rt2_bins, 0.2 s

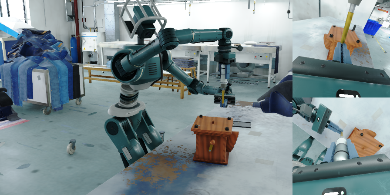R 533 -75 354, 4 4 -100, 77 -64 1, 31. L 530 -70 201, 9 -99 -10, -100 -9 0, 3. Base. Camera 816 -1626 623, -41 88 -24, 91 42 -2

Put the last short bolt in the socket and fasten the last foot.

0 128 128 127 128 128 128 255 128 128 128 128 128 128 244 128 128 128
